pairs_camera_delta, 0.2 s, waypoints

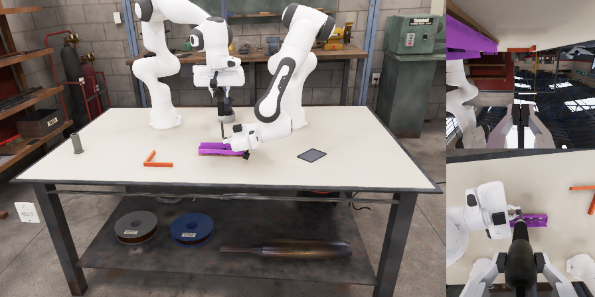R -13 -220 1303, 6 90 42, -98 -3 20, 35. L 12 -36 1393, -95 20 23, -12 43 -89, 2. Camera 674, -5 -90 -43

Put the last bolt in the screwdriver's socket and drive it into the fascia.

R: position x=+3 y=+5 z=+1 rotation rx=-0.6 ry=-0.1 rz=+0.1 grip=-35 | L: position x=+0 y=-1 z=+0 rotation rx=+0.0 ry=+0.0 rz=+0.2 grip=-2
